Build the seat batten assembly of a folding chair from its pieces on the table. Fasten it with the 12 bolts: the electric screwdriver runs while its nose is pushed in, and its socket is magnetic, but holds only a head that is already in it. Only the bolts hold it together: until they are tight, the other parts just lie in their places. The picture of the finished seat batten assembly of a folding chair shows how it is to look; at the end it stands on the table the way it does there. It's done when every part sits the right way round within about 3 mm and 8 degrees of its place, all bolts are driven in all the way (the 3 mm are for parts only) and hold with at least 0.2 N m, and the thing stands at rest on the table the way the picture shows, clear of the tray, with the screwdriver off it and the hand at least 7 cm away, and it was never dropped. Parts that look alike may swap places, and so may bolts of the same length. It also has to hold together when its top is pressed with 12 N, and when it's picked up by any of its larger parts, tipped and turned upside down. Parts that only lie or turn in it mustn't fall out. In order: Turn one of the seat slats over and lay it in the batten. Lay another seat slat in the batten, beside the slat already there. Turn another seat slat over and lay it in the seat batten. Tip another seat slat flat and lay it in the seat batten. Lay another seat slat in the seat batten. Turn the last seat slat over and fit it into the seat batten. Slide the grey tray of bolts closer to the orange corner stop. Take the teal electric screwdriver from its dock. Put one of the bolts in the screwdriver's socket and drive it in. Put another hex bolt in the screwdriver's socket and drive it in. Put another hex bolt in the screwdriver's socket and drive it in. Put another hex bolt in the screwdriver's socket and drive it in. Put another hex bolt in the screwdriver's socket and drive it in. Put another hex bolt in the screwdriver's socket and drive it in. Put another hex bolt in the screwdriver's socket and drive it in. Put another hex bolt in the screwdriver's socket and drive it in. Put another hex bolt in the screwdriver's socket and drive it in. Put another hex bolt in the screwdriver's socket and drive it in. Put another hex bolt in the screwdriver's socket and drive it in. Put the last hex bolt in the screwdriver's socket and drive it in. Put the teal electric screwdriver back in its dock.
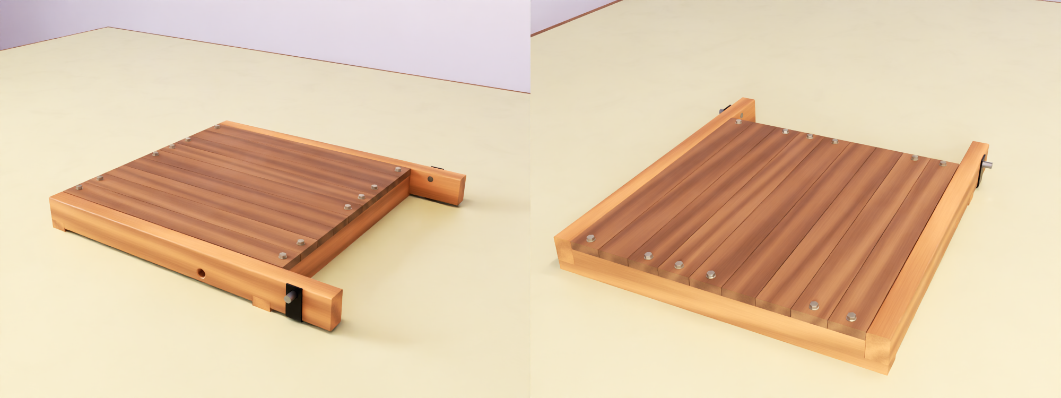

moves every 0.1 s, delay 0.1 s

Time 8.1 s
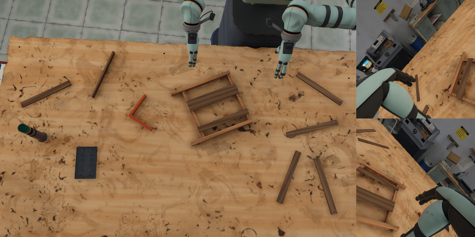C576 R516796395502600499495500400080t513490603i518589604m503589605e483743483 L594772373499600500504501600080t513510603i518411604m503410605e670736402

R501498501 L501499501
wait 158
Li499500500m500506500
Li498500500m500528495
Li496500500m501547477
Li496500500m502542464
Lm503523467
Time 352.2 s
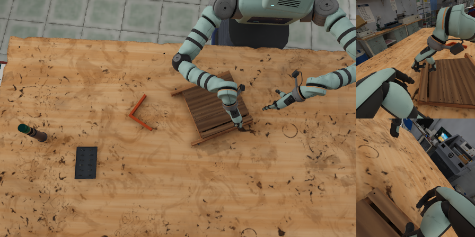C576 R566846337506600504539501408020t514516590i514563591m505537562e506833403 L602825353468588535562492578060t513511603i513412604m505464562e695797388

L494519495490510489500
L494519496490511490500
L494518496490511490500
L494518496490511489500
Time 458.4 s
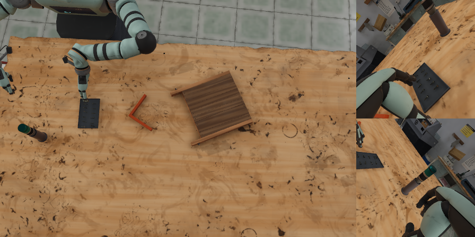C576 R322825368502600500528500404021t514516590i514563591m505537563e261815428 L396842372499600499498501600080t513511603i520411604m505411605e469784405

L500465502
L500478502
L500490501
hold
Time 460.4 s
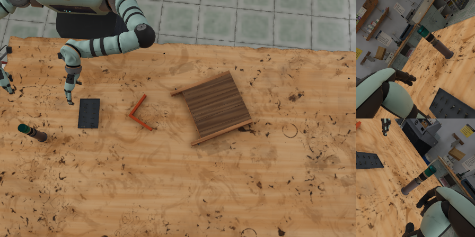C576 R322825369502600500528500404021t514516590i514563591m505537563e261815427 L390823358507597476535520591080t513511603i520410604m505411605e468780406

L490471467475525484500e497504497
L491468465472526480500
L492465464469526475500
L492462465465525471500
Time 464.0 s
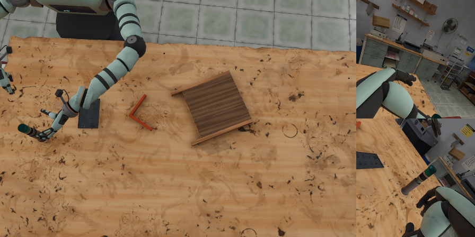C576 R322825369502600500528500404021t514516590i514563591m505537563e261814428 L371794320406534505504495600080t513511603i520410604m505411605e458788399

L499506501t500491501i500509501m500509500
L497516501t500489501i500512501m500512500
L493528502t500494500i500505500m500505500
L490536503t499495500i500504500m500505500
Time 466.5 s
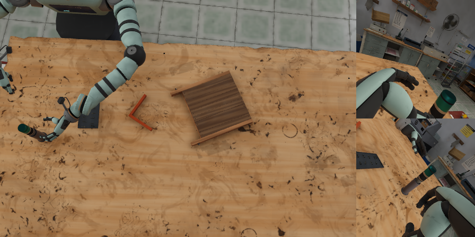C576 R322825369502600500528500404021t514516590i514563591m505537563e261814428 L365818321406534505504495600059t512497605i520425606m505424605e457804395

Le497530498
Le495531498
Le492532499
Le489533500
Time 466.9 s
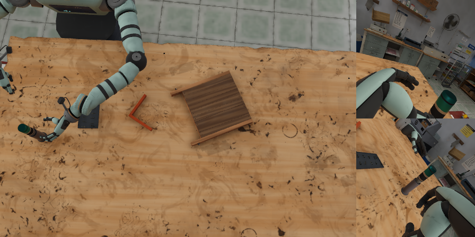C576 R322825369502600500528500404021t514516590i514563591m505537563e261814428 L365818321406534505504495600059t512497605i520425606m505424605e456816395

Le488529500
hold
hold
hold
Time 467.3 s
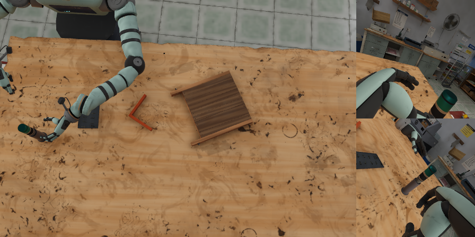C576 R322825368502600500528500404021t514516590i514563591m505537563e261814428 L365818320406534505504495600059t512497605i520425606m505424605e454823395

hold
hold
hold
hold
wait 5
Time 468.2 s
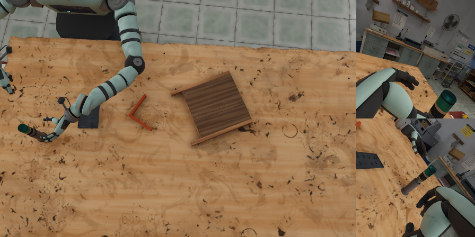C576 R322825369502600500528500404021t514516590i514563591m505537563e261814428 L365818321406534505504495600059t512497605i520425606m505424605e454823395

L499500501
L494504501
L487509501
L478516501
L472520501
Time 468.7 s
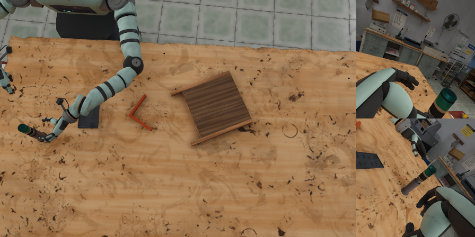C576 R322825369502600500528500404021t514516590i514563591m505537563e261814428 L360822320406534505504495600059t512497605i520425606m505424605e449825394

L470520501
L469517502
L470511503
L472506503
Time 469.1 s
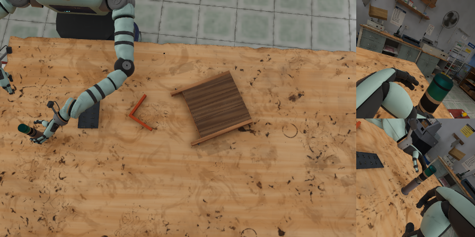C576 R322825368502600500528500404021t514516590i514563591m505537563e261814428 L346831320406534506504495600059t512497605i520424606m505424605e437828394

L474503503
L478501503
L484500503
L489498503
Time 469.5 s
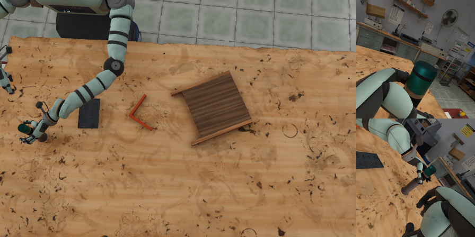C576 R322825369502600500528500404021t514516590i514563591m505537563e261814428 L335833321406534506504495600059t512497605i520424606m505424605e428827394

L494498502
L498498503
hold
L501498502
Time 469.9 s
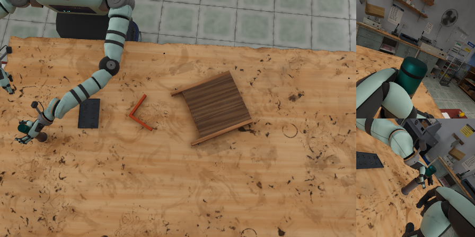C576 R322825369502600500528500404021t514516590i514563591m505537563e261814428 L332833321406534505504495600059t512497605i520424606m505424605e425826395

hold
Lt500497500i500503500m500504500
Lt500491500i500509500m500510500
Lt500489500i500511500m500512500
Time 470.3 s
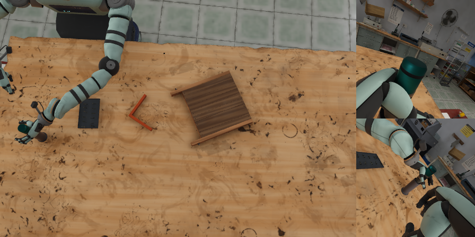C576 R322825369502600500528500404021t514516590i514563591m505537563e261814428 L332833321406534505504495600056t512495605i520426606m505426605e425826395

L502498503500500501500t500502500i500511500m500512500
Li500512500m500512500
Lt500496499i500501499m500500499
Lt501480497i499504498m500503498
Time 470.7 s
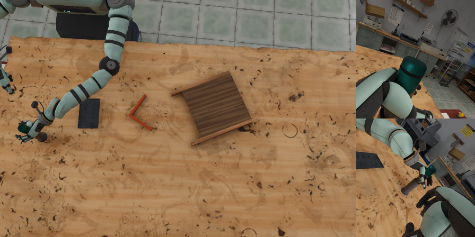C576 R322825369502600500528500404021t514516590i514563591m505537563e261814428 L332833321406533505504495600039t512493605i520441606m505442605e425826395

Lt502468493i499509497m500508496
Lt503468490i499514496m499514495
Lt502480493i499510498
Lt501487495i499510498m500510498
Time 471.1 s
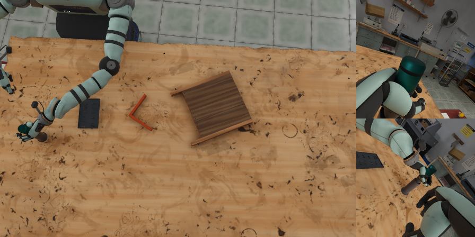C576 R322825369502600500528500404021t514516590i514563591m505537563e261814428 L332833321406533505504495600000t515461598i519451602m505451601e425826395

Lt501494499
Lt500497500i499506499m500503501
Lt501491496i499508498m500504499
Lt501489494i499508497
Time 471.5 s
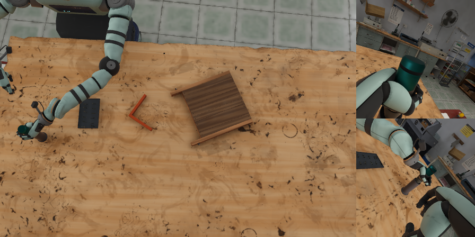C576 R322825369502600500528500404021t514516590i514563591m505537563e261814428 L332833321406533505504495600000t514459598i519454603m505457601e425826395

Lt502486493i499511496m499507497
Li498511496m499507498
hold
Lt502486493i497512495m500505498
Lt502485493
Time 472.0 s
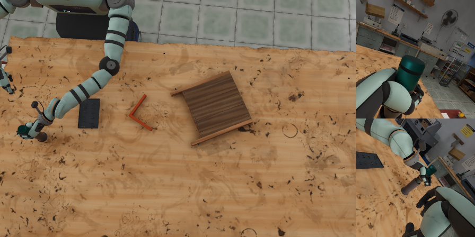C576 R322825369502600500528500404021t514516590i514563591m505537563e261814428 L332833321406533505504495600000t514458598i519455604m504462600e425827395

hold
Lt503485492m501502500
Li498513495
Lm500502499
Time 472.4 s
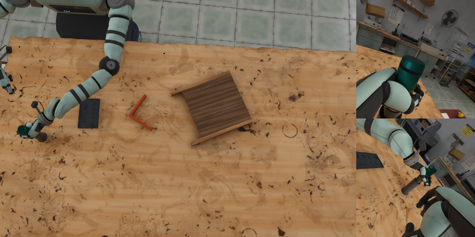C576 R322825369502600500528500404021t514516590i514563591m505537563e261815428 L332833321406533505504495600000t514458599i519455604m504464600e425827395

Lt502484491i497514494m500503498
Lt502483491
Lt503484492
Li494510496m500501500
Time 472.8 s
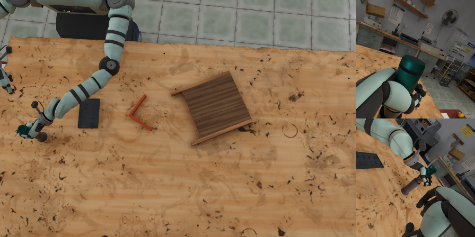C576 R322825369502600500528500404021t514516590i514563591m505537563e261815428 L332833321406533505504495600000t514457598i523458603m504466599e425827395

hold
Li495511495
Lm500501499
Li495512494
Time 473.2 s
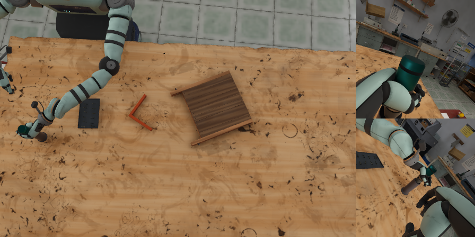C576 R322825369502600500528500404021t514516590i514563591m505537563e261815428 L332833321406533505504495600000t514457599i523458603m504466599e425827395

hold
Lt504484492
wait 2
Li494511495
R501499501 L502496502
R500500501500502500500 L502493502t505484491
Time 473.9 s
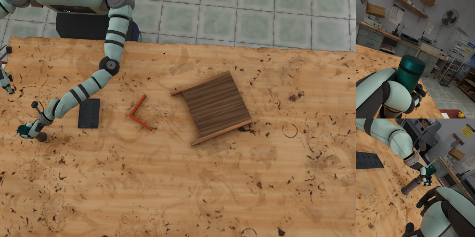C576 R322825369502600500528500404021t514516590i514563591m505537563e261815428 L332833321406533505504495600000t514457599i520457604m504466599e425826395

R498501501500505499500 L502487502
R496503501499508498500 L502477502
R493505501499511498500 L502469502
R491507501499514498500 L502462503499500499500e495483499
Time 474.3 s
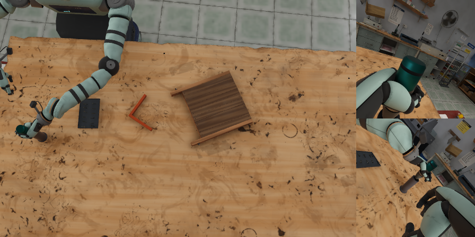C576 R320827368504600499519498402021t514516590i514563591m505537563e260814430 L332827320406533505504495600000t513457599i518456604m504467598e425822394

R490509500499516497500 L502456504
R490509500499517496500 L502453504500499500500
R489509500499517497500 L503452503501498500500
R489510500499517497500 L505453504503497501500
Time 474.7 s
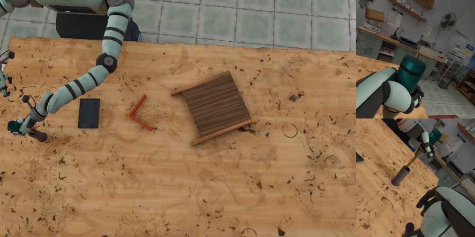C576 R315831368509600496494497400021t514516590i514563591m505537563e257814434 L333808320406533504503495600000t513457599i518456604m504467598e424811393

R489510501499518497500 L507455505506494502500
R488509501500518497500 L509459505508491503500
R489509501499517497500 L512461505510489504500
R489510501499517497500 L513462504512488504500
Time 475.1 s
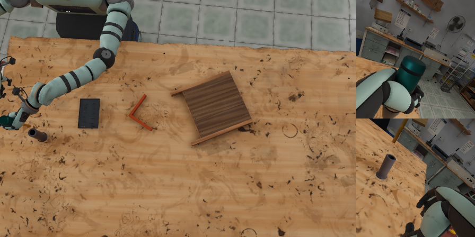C576 R310837368513599493467497406021t514516590i514563591m505537563e255813437 L335790321404529497492485599000t513457599i518456604m504467598e426799394

R490509501499517497500 L513463503512487504500
R490509501499517497500 L512463505512487504500
R490509502499516497500 L513465505512487504500
R492507501499514497500 L516471505512487504500
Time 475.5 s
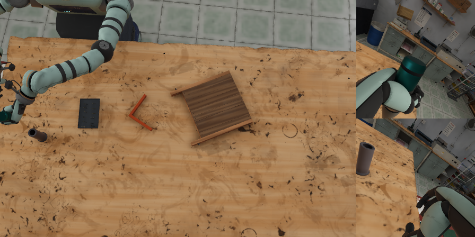C576 R305842368516598488443499418021t514516590i514563591m505537563e255813438 L340774321404524483475465590000t513457599i518456604m504467598e425786397

R494505501500511498500 L519480506512487504500t507484491
R496503501500508499500 L524493505513487504500
R498501501500504500500 L527504505512487504500
R500499501500502500500 L528514506512487504500
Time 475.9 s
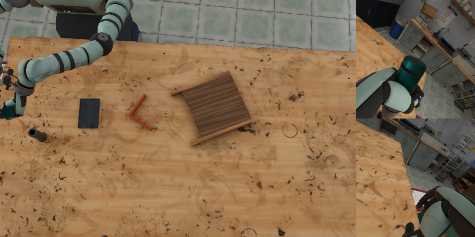C576 R302845368516597485432500427021t514516590i514563591m505537563e255813438 L349768322408522468462447575000t513457599i518456604m504467598e430782398

L527521506513487504500m500500501e520511495
L524526505513487504500
L519529504513488504500
L514532503513488504500i498514493
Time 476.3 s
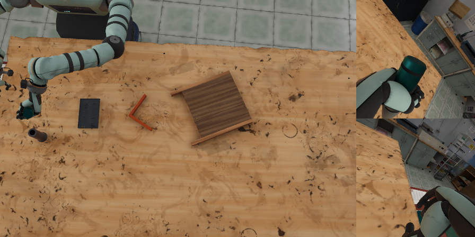C576 R302845368516597485431500428021t514516590i514563591m505537563e255813438 L360778323414522454453431555000t513457599i518456604m504467598e440786396

L511535503513488503500
L509534503513488503500m500499501
L509534503513487504500
L509536504513487504500
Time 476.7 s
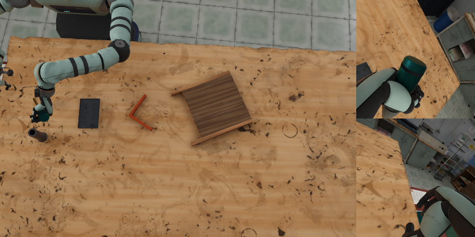C576 R302845368516597485431500428021t514516590i514563591m505537563e255813438 L365794323423527443450419531000t513457599i519456604m504467598e443791395

L510536504513488504500
R501498501 L510534503513488504500t508484491
L510533503513487504500
L509533504513487504500
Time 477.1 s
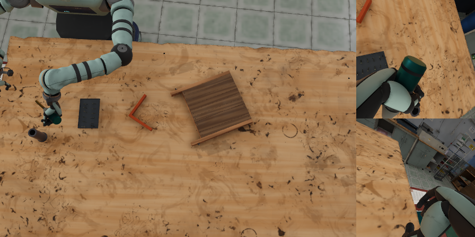C576 R302845368516597485431500428021t514516590i514563591m505537563e255813438 L369811324433533434452412504000t513457599i519456604m504467598e444798394

L508532503512488504500
L507527502511489504500
L506521502509491503500
L504514502506495502500
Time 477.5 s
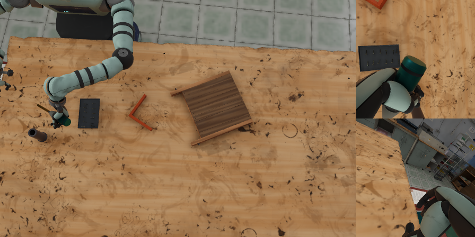C576 R302845368516597485431500428021t514516590i514563591m505537563e255813438 L373825324443541429459411481000t513457599i519456604m504467598e444804393

L503507502504497501500
L502502503i497515493
Lm500499501
hold
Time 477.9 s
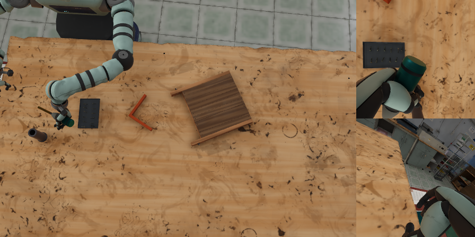C576 R302845368516597485431500428021t514516590i514563591m505537563e255813438 L373829324445544429462411475000t514456599i520456604m504466599e444805393

hold
Lm500501500
hold
B500504500
Li495515492 B499513500
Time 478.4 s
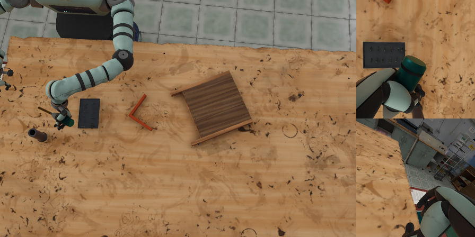C576 R302845368516597485431500428021t514516590i514563591m505537563e255813438 L374829324445544429461411475000t514456599i521457604m504466600e445805393

B498524501
Lt508484491m500501499 B497534501
Li496515493 B496542501
B495550501
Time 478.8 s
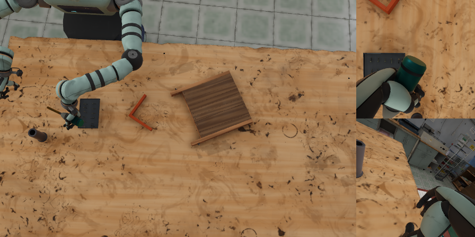C576 R317845368516598485431500428021t514516590i514563591m505537563e270813437 L389829325445544429462411475000t514457599i520456604m504466599e460805393

Lt508484490 B495557502
B495562502
L502498501 B494564502
B494565502
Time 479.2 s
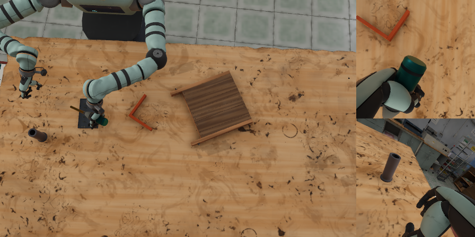C576 R345845368516598485431500427021t514516590i514563591m505537563e297813438 L417829325446544428462411475000t514456599i519456604m504466599e487805394

B494565502
Lm500499500 B495562501
B495557501
B495552502
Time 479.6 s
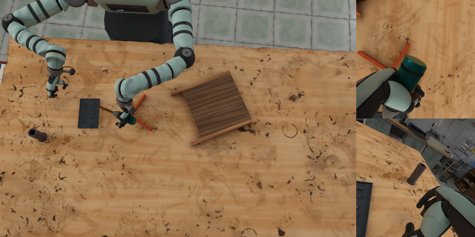C576 R374845369516598485432500427021t514516590i514563591m505537563e325813439 L445829327446544428462411475000t514456598i519456604m504466599e515805396

Lm500500501 B496544502
B497535501
B498526500
Lt509484491 B499515500
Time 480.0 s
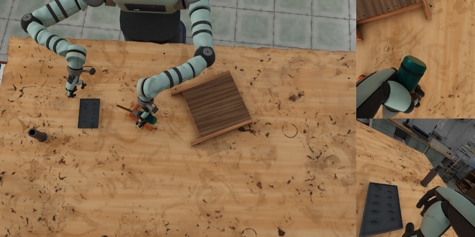C576 R391845369516598485432500427021t514516590i514563591m505537563e342813439 L463829327446543428462411475000t514456598i519456604m504466599e531805397

Li496516492
hold
hold
Li495516491m500501499
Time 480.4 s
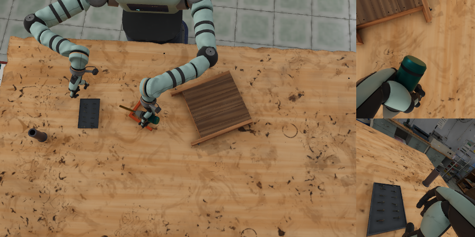C576 R391845369517597485432500427021t514516590i514563591m505537563e343813439 L463829327446544428462411475000t515456599i521457604m504466600e533805397

hold
hold
Lt509484490i496516492
hold
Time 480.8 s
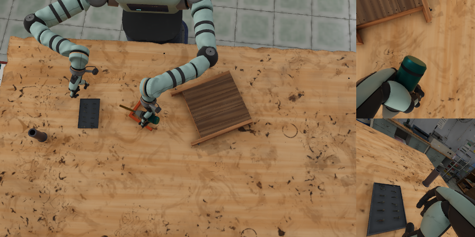C576 R391845369516597485432500427021t514516590i514563591m505537563e343813439 L463829327446544428462411475000t514456599i519456604m504466599e533805397

hold
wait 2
Rt501506500i501495500
Rt501511500i501489501
Ri501491501
